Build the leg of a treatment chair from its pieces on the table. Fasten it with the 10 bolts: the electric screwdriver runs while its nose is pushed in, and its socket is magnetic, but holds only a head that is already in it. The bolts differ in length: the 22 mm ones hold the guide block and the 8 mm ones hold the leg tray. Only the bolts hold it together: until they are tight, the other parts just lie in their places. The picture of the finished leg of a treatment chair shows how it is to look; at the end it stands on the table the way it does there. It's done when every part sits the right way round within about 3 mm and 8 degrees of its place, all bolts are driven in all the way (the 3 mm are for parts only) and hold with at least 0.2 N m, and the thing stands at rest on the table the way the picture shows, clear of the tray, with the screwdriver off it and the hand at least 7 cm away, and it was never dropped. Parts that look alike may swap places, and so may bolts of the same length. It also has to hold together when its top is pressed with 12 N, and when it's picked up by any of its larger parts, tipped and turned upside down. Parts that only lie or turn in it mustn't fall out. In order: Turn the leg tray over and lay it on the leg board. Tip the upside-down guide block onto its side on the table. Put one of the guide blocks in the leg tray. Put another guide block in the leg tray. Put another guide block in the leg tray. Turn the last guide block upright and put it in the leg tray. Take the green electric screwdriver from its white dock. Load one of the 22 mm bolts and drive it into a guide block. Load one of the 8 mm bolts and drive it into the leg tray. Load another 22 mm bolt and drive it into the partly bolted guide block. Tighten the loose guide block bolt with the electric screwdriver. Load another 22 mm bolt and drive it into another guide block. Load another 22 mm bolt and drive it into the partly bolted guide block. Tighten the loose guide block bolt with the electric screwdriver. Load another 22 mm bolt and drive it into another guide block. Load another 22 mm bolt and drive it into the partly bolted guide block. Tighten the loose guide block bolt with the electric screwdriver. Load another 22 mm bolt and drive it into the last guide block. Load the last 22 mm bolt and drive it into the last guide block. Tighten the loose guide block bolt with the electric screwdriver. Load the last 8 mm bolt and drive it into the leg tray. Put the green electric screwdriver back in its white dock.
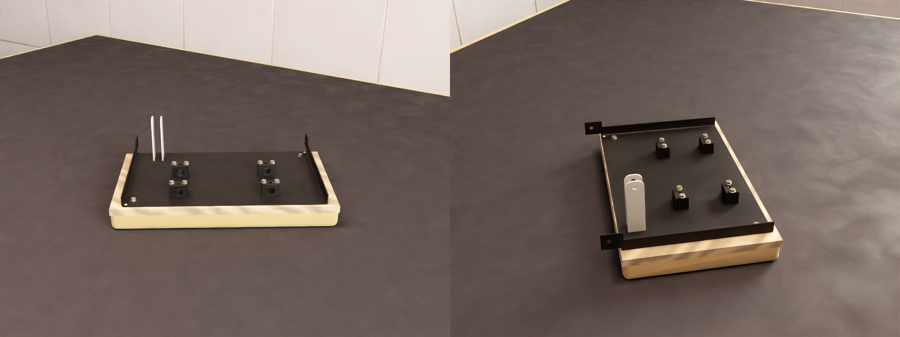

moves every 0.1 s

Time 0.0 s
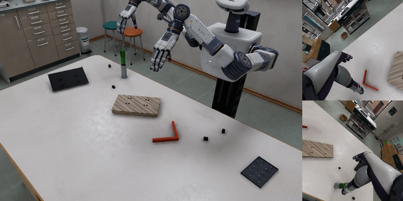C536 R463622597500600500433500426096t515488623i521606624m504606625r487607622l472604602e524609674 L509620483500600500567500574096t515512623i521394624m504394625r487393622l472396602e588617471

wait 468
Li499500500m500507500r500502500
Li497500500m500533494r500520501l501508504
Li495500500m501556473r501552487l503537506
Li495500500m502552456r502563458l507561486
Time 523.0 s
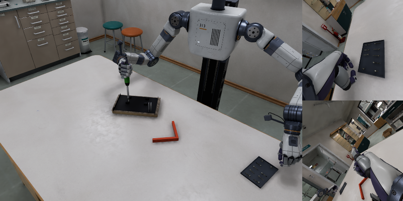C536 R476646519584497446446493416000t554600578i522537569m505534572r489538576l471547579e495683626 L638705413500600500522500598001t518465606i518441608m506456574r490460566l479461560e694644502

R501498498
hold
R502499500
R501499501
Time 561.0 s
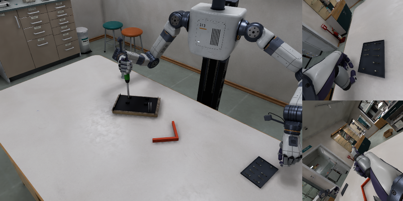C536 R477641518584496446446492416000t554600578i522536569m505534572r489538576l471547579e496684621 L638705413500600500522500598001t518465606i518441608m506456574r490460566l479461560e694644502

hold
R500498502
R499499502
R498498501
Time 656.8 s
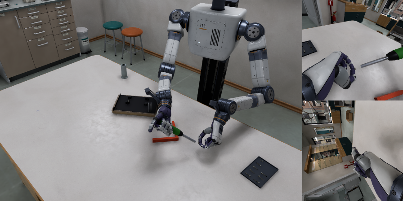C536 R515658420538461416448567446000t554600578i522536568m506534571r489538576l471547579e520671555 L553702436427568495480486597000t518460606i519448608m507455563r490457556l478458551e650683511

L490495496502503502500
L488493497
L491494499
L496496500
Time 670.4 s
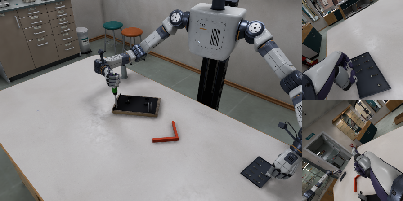C536 R462655510595500469469499405000t554600578i522536567m506534571r489538576l471547579e475666611 L623707402483597517573500569001t517465607i519441607m506457574r490460566l479461559e670649486

R499502501499500500500
R499503501
R500502500
hold
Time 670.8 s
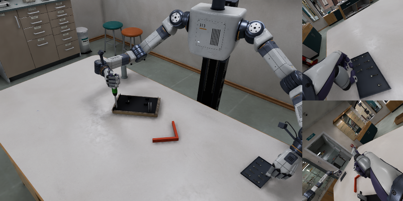C536 R461656510595500469469498405000t554600578i522536567m506534571r489538576l471547579e475667610 L623707402483597517573500569001t517465607i519441607m506457574r490460566l479461559e670649486

R501500500
R501501500
R500501501
R499501501
R499501500
R500501499500500500500
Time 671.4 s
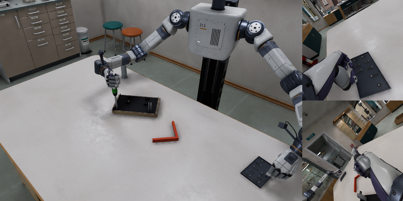C536 R461656510595500469469498405000t554600578i522536567m506534571r489538576l471547579e475667610 L623707402483597517573500569001t517465607i519441607m506457574r490460566l479461559e670649486

hold
R500501500
hold
hold
Re510510490
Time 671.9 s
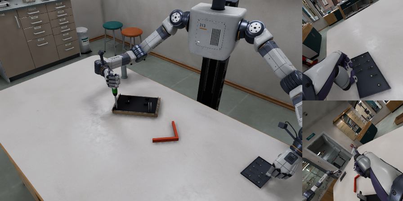C536 R461656510595500469469498405000t554600578i522536567m506534571r489538576l471547579e475667610 L623707402483597517573500569001t517465607i519441607m506457574r490460566l479461559e670649486

hold
hold
hold
hold
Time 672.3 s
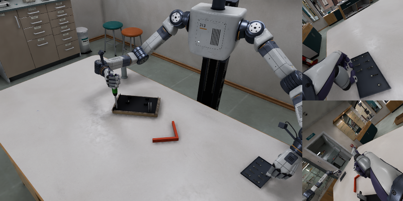C536 R462656510595500469469498405000t554600578i522536567m506534571r489538576l471547579e478669608 L623707402483597517573500569001t517465607i519441607m506457574r490460566l479461559e670649486

R499500499499500500500
R499499499
R500499500
hold
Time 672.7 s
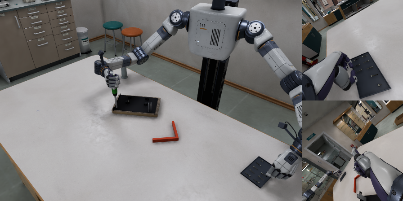C536 R461657510595500469469497405000t554600578i522536567m506534571r489538576l471547579e478669608 L623707402483597517573500569001t517465607i519441607m506457574r490460566l479461559e670649486

R500498502
R499498502
R498498501
R498499499
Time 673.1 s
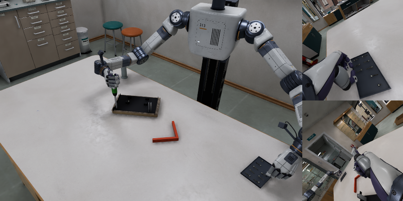C536 R461656510595499469469497405000t554600578i522536567m506534571r489538576l471547579e478669608 L623707402483597517573500569001t517465607i519441607m506457574r490460566l479461559e670649486

R499500498
R501500498
R502500499
R502500500
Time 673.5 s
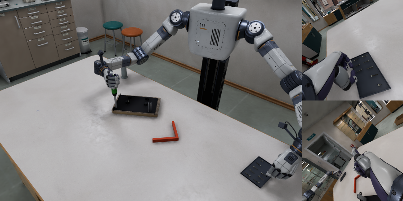C536 R461656510595500469469497405000t554600578i522536567m506534571r489538576l471547579e478669607 L623707402483597517573500569001t517465607i519441607m506457574r490460566l479461559e670649486

hold
R500500501
hold
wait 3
Re511510487
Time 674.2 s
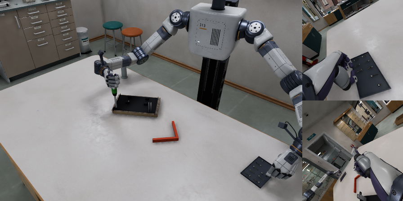C536 R461656510595500469469497405000t554600578i522536567m506534571r489538576l471547579e478669607 L623707402483597517573500569001t517465607i519441607m506457574r490460566l479461559e670649486

hold
hold
hold
hold
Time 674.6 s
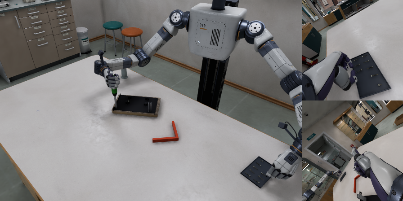C536 R461656510595500469469497405000t554600578i522536567m506534571r489538576l471547579e480672604 L623707402483597517573500569001t517465607i519441607m506457574r490460566l479461559e670649486

R502499501
R503499501
R503499501
R501500501
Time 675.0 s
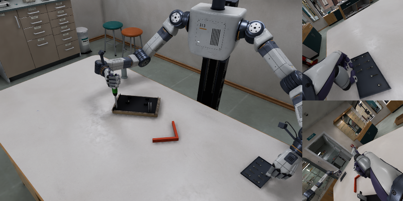C536 R462656510595500469469497405000t554600578i522536567m506534571r489538576l471547579e481672605 L623707402483597517573500569001t517465607i519441607m506457574r490460566l479461559e670649486

R500499502
R499499502
R498499500
R498500499
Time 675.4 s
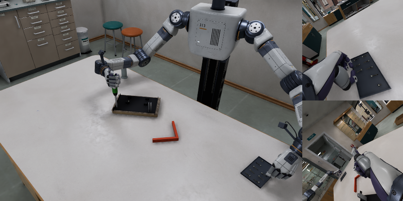C536 R462656511595500469469497405000t554600578i522536567m506534571r489538576l471547579e481672605 L623707402483597517573500569001t517465607i519441607m506457574r490460566l479461559e670649486

R499500498
R501499498
R502499499
R502500500
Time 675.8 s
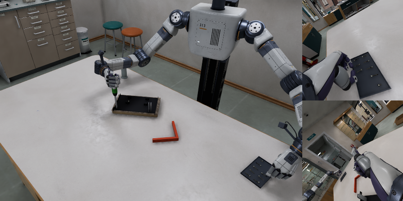C536 R462656510595500469469497405000t554600578i522536567m506534571r489538576l471547579e481672604 L623707402483597517573500569001t517465607i519441607m506457574r490460566l479461559e670649486

R501500501
R500500501
hold
hold
hold
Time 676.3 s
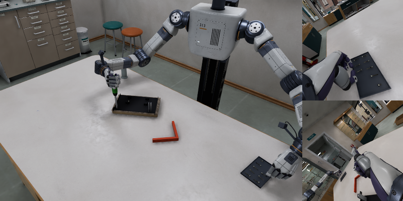C536 R462656510595500469469497405000t554600578i522536567m506534571r489538576l471547579e481672605 L623707402483597517573500569001t517465607i519441607m506457574r490460566l479461559e670649486

hold
Re508506489
hold
hold
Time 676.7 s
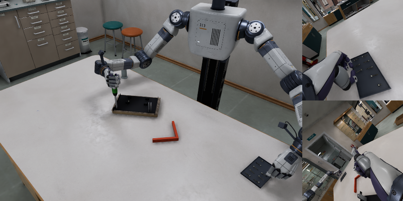C536 R462656510595500469469497405000t554600578i522536567m506534571r489538576l471547579e483674602 L623707402483597517573500569001t517465607i519441607m506457574r490460566l479461559e670649486

hold
hold
R499499500
R499499499
